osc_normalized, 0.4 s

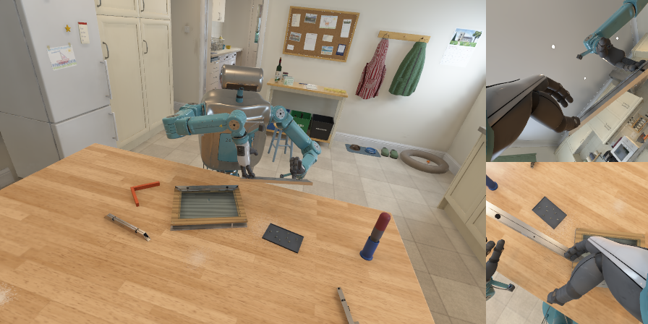R 540 -20 979, -46 61 -65, 61 -31 -72, 83, tips 15 -1 124, 24 95 126, 6 100 125. L 594 151 957, 88 -47 0, 9 17 -98, 32, tips 15 -24 124, 24 -70 125, 7 -71 125. Base. Camera 1419 -347 1501, -83 27 -48, 25 96 10

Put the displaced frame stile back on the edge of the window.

[-0.020, 0.140, 0.020, 0.025, 0.019, 0.011, -0.73, 0.000, 0.000, 0.000, 0.000, 0.000, 0.000, 0.000, 0.000, 0.000, -0.025, -0.042, -0.012, 0.026, -0.021, -0.044, 0.33, 0.000, 0.000, 0.000, 0.000, 0.000, 0.000, 0.000, 0.000, 0.000, 0.000, 0.000, 0.000]
